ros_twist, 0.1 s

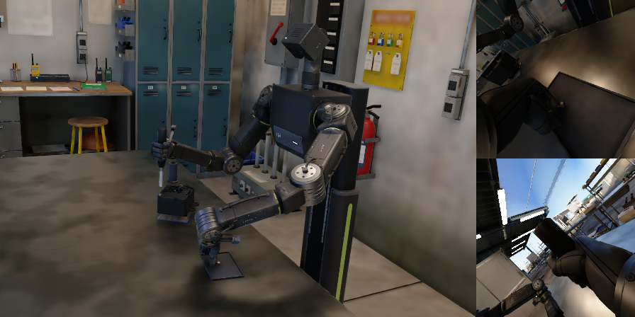R 545 -73 272, -25 97 8, 96 24 16, 0, tips 30 54 86, 16 29 61, 4 27 61, -7 24 58, -18 23 57. L 506 246 1, 0 0 -100, 46 89 0, 0, tips 14 -34 89, 16 -45 91, 6 -38 53, -8 -36 47, -18 -35 43. Base. Camera 1020 1375 699, -43 -86 -28, -90 43 6

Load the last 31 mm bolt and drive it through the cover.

right_twist: {linear: {x: 0.000, y: 0.000, z: 0.000}, angular: {x: 0.00, y: 0.00, z: 0.00}}
right_gripper: {position: 0.000}
right_thumb: {thumb_x: 0.000, thumb_y: 0.000, thumb_z: 0.000}
right_index: {index_x: 0.000, index_y: 0.000, index_z: 0.000}
right_middle: {middle_x: 0.000, middle_y: 0.000, middle_z: 0.000}
right_ring: {ring_x: 0.000, ring_y: 0.000, ring_z: 0.000}
right_little: {little_x: 0.000, little_y: 0.000, little_z: 0.000}
left_twist: {linear: {x: 0.000, y: 0.000, z: 0.000}, angular: {x: 0.00, y: 0.00, z: 0.00}}
left_gripper: {position: 0.000}
left_thumb: {thumb_x: 0.000, thumb_y: 0.000, thumb_z: 0.000}
left_index: {index_x: 0.000, index_y: 0.000, index_z: 0.000}
left_middle: {middle_x: 0.000, middle_y: 0.000, middle_z: 0.000}
left_ring: {ring_x: 0.000, ring_y: 0.000, ring_z: 0.000}
left_little: {little_x: 0.000, little_y: 0.000, little_z: 0.000}
cmd_vel: {linear: {x: 0.000, y: 0.000}, angular: {z: 0.00}}
